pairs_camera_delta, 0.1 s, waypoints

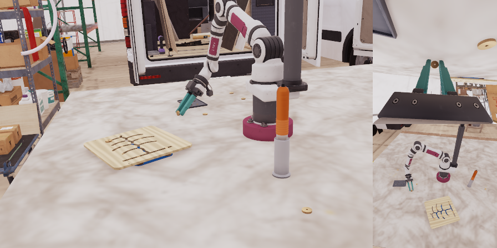R -25 -52 1554, -54 83 -15, 55 22 -80, 21. Camera 443, -6 -95 -31

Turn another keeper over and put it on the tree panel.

position x=-1 y=-5 z=-3 rotation rx=+0.0 ry=+0.1 rz=-0.1 grip=-5
